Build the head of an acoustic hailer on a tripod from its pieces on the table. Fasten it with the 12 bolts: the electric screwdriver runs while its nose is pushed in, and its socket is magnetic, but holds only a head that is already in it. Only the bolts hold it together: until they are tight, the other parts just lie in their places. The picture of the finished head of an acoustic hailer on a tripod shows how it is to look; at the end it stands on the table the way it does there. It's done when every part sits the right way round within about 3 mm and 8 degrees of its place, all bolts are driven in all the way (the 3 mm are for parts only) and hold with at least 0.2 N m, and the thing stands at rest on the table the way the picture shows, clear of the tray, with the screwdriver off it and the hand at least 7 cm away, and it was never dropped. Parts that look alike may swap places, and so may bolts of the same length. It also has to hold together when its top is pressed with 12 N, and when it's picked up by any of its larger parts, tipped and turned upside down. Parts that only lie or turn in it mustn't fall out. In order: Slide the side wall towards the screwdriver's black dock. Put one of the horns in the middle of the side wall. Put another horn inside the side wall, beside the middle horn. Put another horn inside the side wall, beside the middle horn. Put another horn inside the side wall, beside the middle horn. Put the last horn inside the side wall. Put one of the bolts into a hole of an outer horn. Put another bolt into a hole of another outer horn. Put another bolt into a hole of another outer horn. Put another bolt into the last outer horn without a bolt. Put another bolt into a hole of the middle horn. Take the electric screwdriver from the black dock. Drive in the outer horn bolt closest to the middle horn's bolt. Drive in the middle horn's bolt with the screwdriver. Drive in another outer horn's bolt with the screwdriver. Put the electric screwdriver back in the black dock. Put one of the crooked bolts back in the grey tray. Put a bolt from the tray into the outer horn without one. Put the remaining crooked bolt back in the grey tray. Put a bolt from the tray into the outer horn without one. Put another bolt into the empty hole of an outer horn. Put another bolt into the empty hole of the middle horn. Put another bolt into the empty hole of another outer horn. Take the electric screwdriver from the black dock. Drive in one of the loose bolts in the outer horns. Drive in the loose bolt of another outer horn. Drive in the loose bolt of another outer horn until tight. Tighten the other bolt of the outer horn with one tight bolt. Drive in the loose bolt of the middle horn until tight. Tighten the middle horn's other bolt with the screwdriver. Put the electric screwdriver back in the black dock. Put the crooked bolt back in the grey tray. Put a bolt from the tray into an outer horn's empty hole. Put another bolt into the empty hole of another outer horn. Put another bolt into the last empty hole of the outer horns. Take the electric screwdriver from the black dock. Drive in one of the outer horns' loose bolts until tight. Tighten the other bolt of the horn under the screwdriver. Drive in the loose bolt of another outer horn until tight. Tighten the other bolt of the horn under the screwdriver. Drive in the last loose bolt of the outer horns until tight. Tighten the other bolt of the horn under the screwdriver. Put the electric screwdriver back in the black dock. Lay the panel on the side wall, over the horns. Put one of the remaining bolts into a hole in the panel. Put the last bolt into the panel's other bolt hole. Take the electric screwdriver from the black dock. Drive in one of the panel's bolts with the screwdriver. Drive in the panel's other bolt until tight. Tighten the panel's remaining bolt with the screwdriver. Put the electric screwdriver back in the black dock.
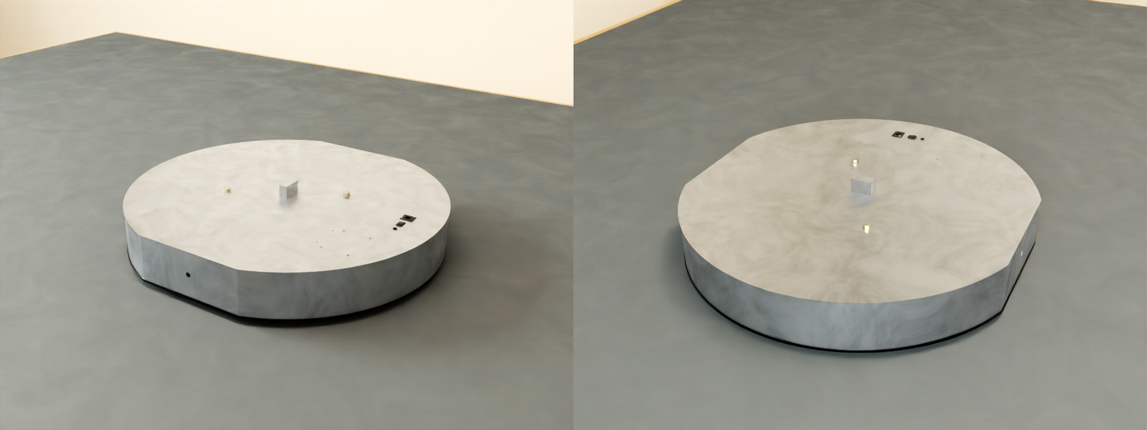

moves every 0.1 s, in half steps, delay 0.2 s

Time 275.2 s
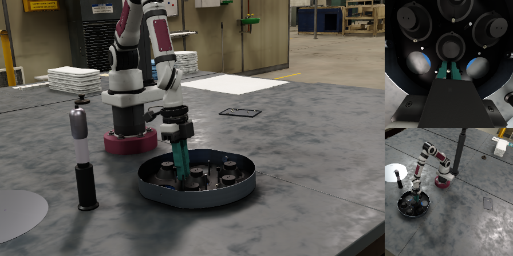C516 R488605513509599491437499422010

hold
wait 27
R500496500
R500480500
R500460500
R494442498500506500500
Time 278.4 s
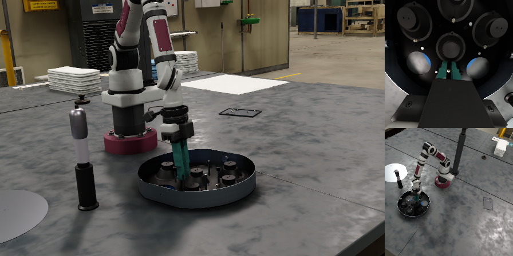C516 R488604513509599491437499422010

R484434499502514502500
R458432496504528502500
R432434494504540502513
R411444493506548504500
R401454492506552504536
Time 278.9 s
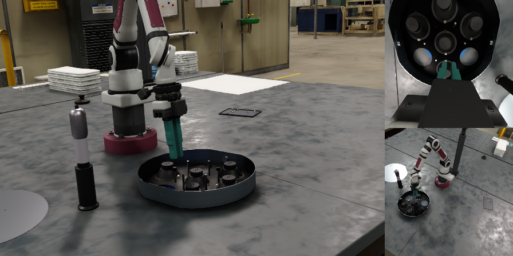C516 R480587513507599491425500434010

R395462490508554506500
R393466490508554506536
R393468486506556506500
R397468484506554506500
R407468477506548506500
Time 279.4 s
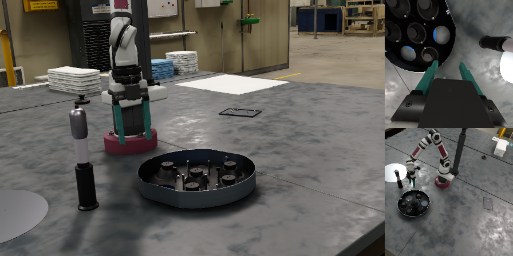C516 R455577510502600495403501476061

R416470471504542506500
R434478462504534506500
R453486459502526504500
R474494461502516504500
R486498469500508502500
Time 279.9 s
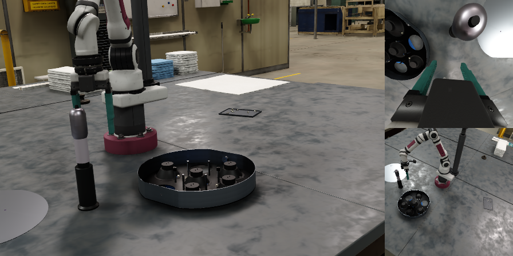C516 R437570502499600499400499509061

R495500480
hold
hold
hold
hold
hold
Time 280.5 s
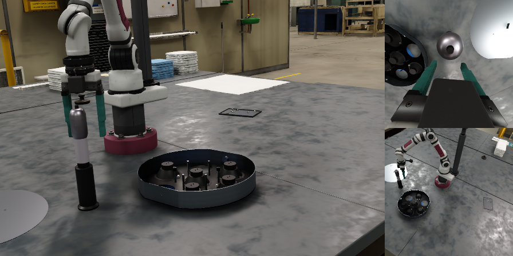C516 R435570498498600499401498513061

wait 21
R500500500500502500497
R501502490500502500507
R503506476500500500505
R502510464
R500510458500500500504
R500508460
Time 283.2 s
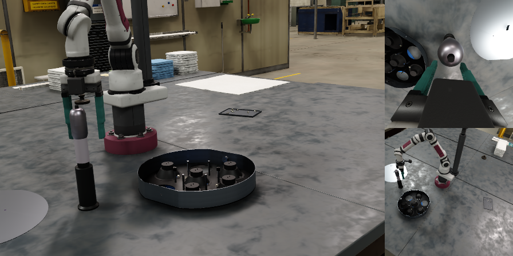C516 R436571493498600500401498513056

R498506462498500500500
R496502468
R496500474
R499500482
R500500492498500500503
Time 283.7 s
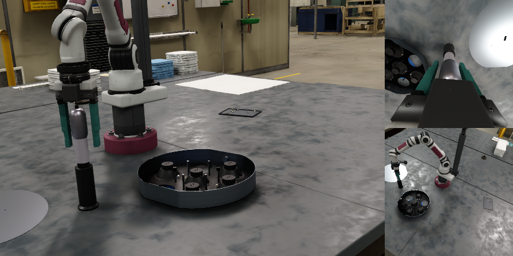C516 R435572485498600500401498514052

R500500498
hold
R500500500500500500495
hold
hold
hold
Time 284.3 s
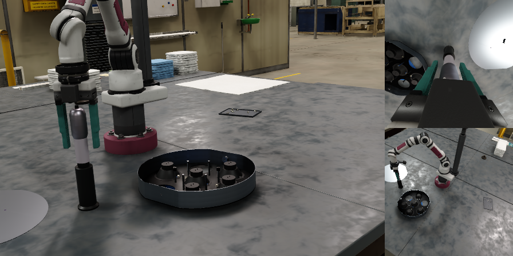C516 R435572483498600499401498514055

hold
hold
R500500500500500500460
R500500500500500500460
R500500500500500500463
hold
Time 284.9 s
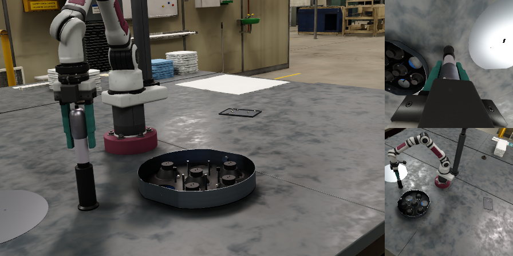C516 R435572484498600499401498514035

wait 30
R500486500
R500468498
R500448498
R500436500
R502432500
R502432498
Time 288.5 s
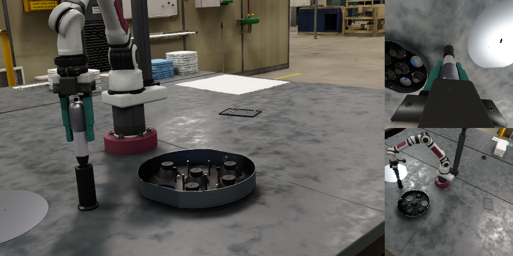C516 R435565483498600499401498514035

R500434498
R498434498
R515444509500492500500
R537458522500480500500
R560478536500468500500
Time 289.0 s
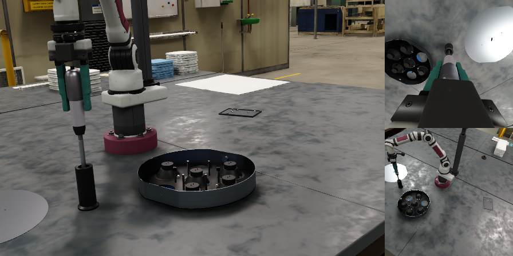C516 R435548483498600499401498513035

R575498548500460500500
R583514555502454500500
R588520557502452500500
R589522555502450498500
R589524551502448498500
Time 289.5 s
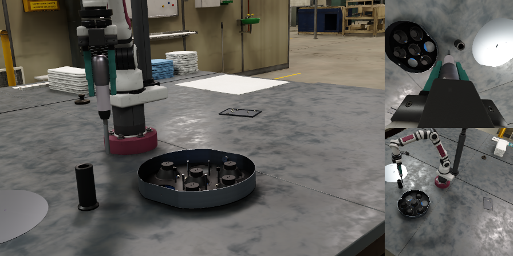C516 R452546494497600498402497481035

R587528549502448498500
R585532551502450498500
R577534548502454498500
R571536542502460498500
R558538535500468498500
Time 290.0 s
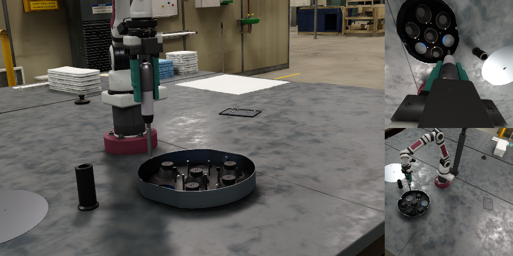C516 R474554507498600498420497441035

R546536529500474498500
R529530520502482498500
R517524511502488500500
R506516504500494500500
hold
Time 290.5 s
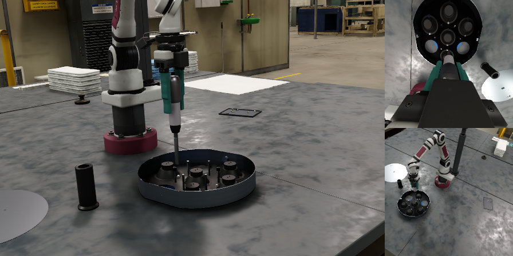C516 R485563515499600498436498423035

hold
R500498500
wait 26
R500500500
R496514504
R492530508
R492530508
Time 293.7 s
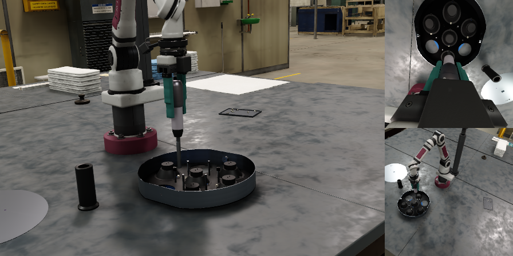C516 R485564515499600498437498422035

R496514506
hold
hold
hold
hold
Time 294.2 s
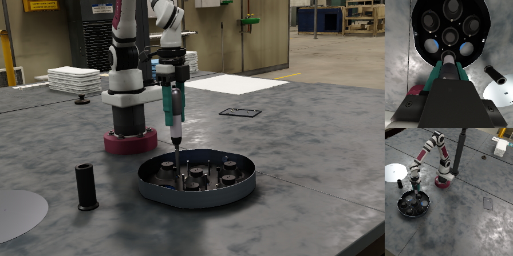C516 R484569516499600498437498422035

hold
hold
hold
R502498502498500502500
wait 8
R500502500
R500504500
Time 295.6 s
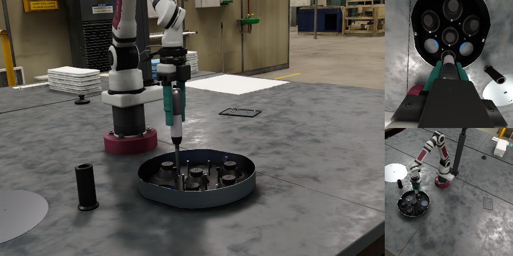C516 R485569517498600497437497422035

hold
hold
hold
hold
hold
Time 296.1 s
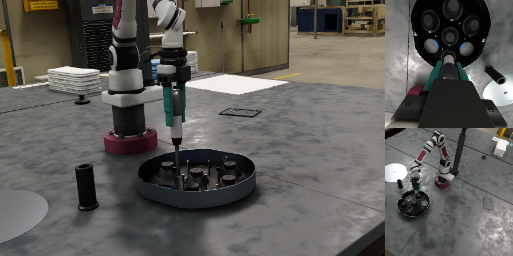C516 R485570517498600497437496422035

hold
hold
hold
R500502500
R500506500
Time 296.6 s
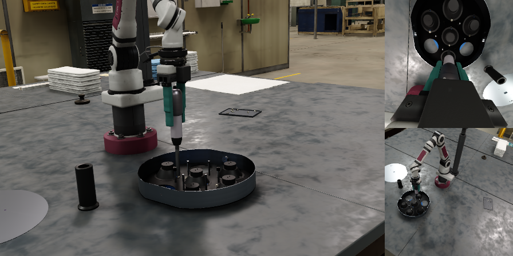C516 R485570517498600497437496422035

R500508500
hold
hold
hold
hold
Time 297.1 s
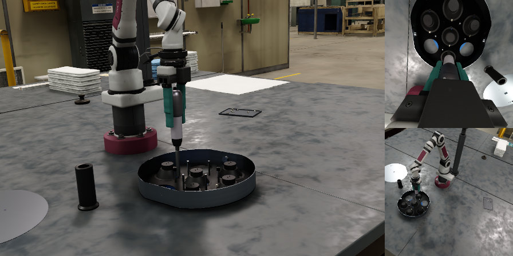C516 R485571517498600497437497422035

hold
hold
R500500500
hold
hold
hold
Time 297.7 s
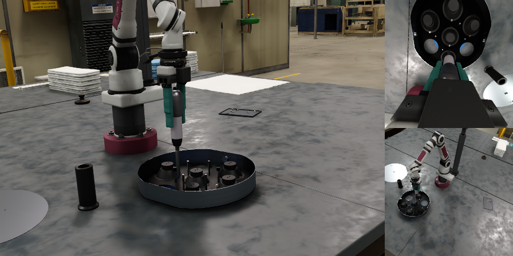C516 R485570516498600497437497422035

hold
hold
hold
hold
hold
hold
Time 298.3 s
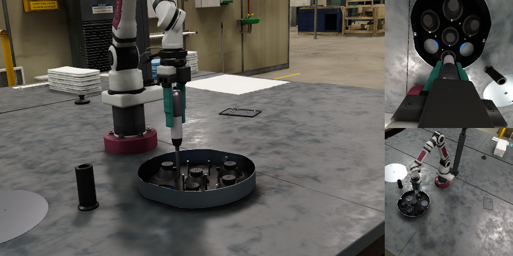C516 R485570516498600497437497422035

hold
hold
hold
hold
hold
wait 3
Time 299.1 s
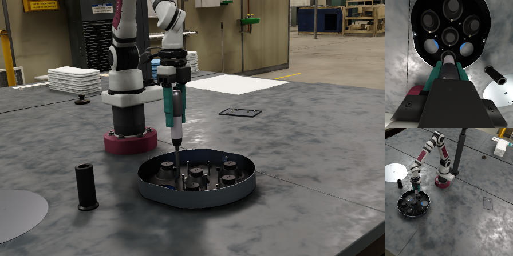C516 R485570516498600497437497422035

hold
hold
hold
hold
hold
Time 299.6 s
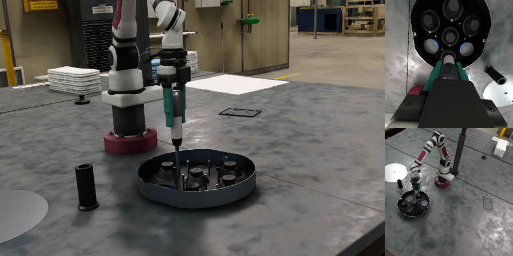C516 R485570516498600497437497422035

hold
hold
hold
hold
hold
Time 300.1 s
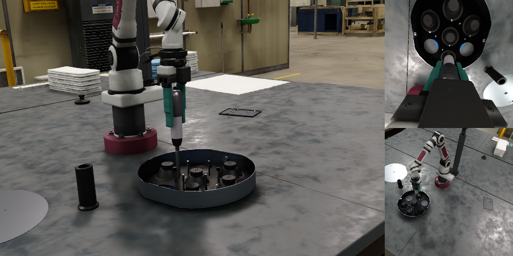C516 R485570516498600497437497422035

hold
hold
R500504500
R500508500
R500508500
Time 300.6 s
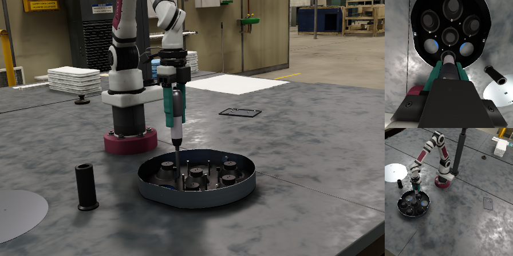C516 R485571516498600497437497422035

R500506500
hold
hold
hold
hold
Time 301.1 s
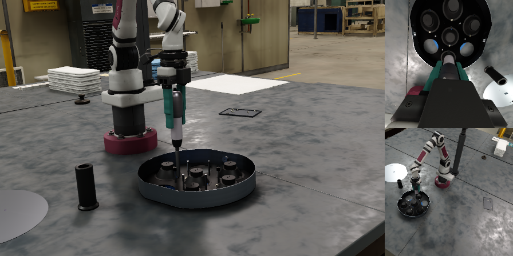C516 R485571516498600497437497422035

hold
hold
hold
hold
hold
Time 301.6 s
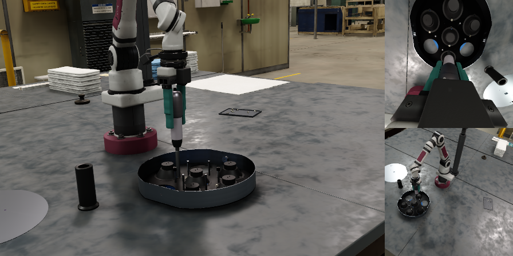C516 R485571516498600497437496422035

hold
hold
hold
hold
hold
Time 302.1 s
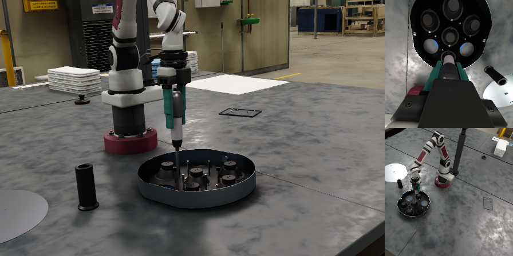C516 R485571516498600497437496422035

hold
hold
hold
hold
hold
